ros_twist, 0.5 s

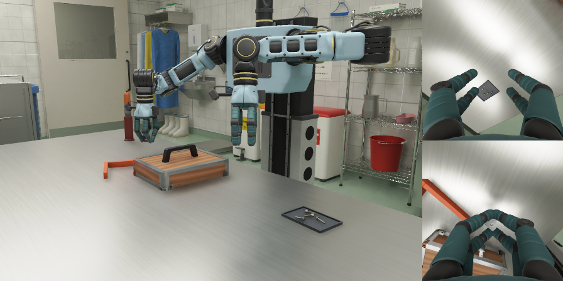R 430 -221 80, 0 0 -100, -91 -41 1, 0, tips 19 -3 131, 19 6 131, -19 5 131, -19 -5 131. L 464 323 169, 16 15 -98, -74 -63 -22, 50, tips 19 33 131, 19 -33 131, -19 -33 131, -19 33 131. Base. Camera 1092 961 366, -62 -76 -22, -77 63 -1

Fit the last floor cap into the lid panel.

right_twist: {linear: {x: 0.043, y: 0.049, z: 0.015}, angular: {x: 0.00, y: 0.00, z: 0.72}}
right_gripper: {position: 0.000}
right_thumb: {thumb_x: 0.000, thumb_y: 0.000, thumb_z: 0.000}
right_index: {index_x: 0.000, index_y: 0.000, index_z: 0.000}
right_middle: {middle_x: 0.000, middle_y: 0.000, middle_z: 0.000}
right_ring: {ring_x: 0.000, ring_y: 0.000, ring_z: 0.000}
left_twist: {linear: {x: 0.000, y: 0.000, z: 0.000}, angular: {x: 0.00, y: 0.00, z: 0.00}}
left_gripper: {position: 0.050}
left_thumb: {thumb_x: 0.000, thumb_y: 0.000, thumb_z: 0.000}
left_index: {index_x: 0.000, index_y: 0.000, index_z: 0.000}
left_middle: {middle_x: 0.000, middle_y: 0.000, middle_z: 0.000}
left_ring: {ring_x: 0.000, ring_y: 0.000, ring_z: 0.000}
cmd_vel: {linear: {x: 0.000, y: 0.000}, angular: {z: 0.000}}
